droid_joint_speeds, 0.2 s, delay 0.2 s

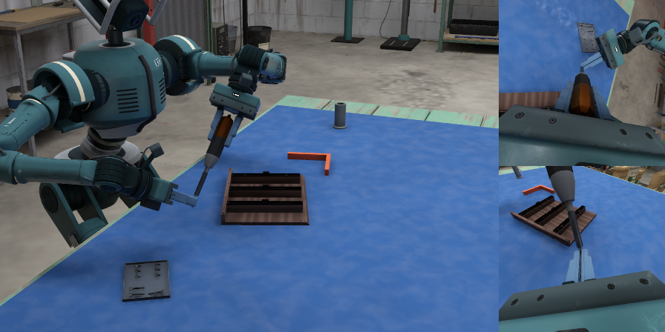R joints 55 71 -62 105 -55 45 -71, 488 -211 107, 33 80 -50, 94 -26 20, 2. L joints 93 12 -74 78 -75 73 4, 491 -104 229, -1 -61 -79, -88 -38 30, 32. Torso joints 269. Base. Camera 1478 -1224 747, -58 73 -37, 78 62 -1

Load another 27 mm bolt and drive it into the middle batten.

[0.01, 0.00, 0.00, 0.00, 0.00, 0.00, 0.01, 1.00, 0.06, 0.02, -0.09, 0.00, 0.08, -0.08, 1.32, 1.00, 0.000, 0.000, 0.000, 0.00]
